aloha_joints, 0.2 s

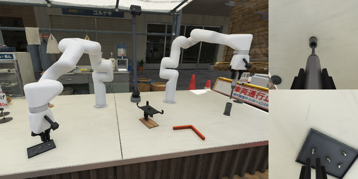R joints -8 30 -22 110 20 43 -98, 544 -583 49, 2 3 -100, 83 -56 0, 8. L joints 42 -10 -82 103 -10 78 -53, 392 670 316, 0 0 -100, -26 -97 0, 30. Camera 1206 -245 491, -94 18 -29, 18 98 2
[0.735, -0.174, -1.430, 1.802, -0.178, 1.367, -0.919, 0.34, -0.132, 0.527, -0.392, 1.922, 0.343, 0.750, -1.709, 0.09]

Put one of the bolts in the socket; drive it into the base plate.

[0.736, -0.173, -1.431, 1.799, -0.177, 1.370, -0.918, 0.00, -0.132, 0.527, -0.392, 1.922, 0.343, 0.750, -1.709, 0.10]
